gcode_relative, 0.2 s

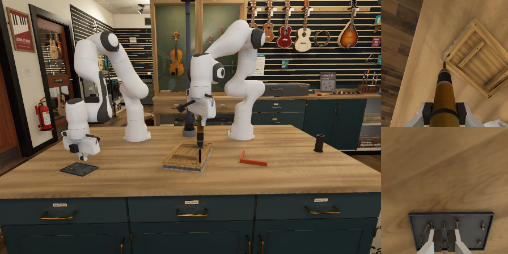R 484 -528 44, 0 0 -100, 41 91 0, 7. L 557 42 237, 0 0 -100, -92 -40 0, 31. Camera 1476 -18 463, -97 2 -26, 2 100 -1

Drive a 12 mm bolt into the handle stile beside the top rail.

T1 G91 G1 X0.0 Y0.0 Z0.0 A0.0 B0.0 C0.0 S8.7
T2 G91 G1 X-0.1 Y0.1 Z-0.6 A0.0 B0.0 C0.0 S0.0
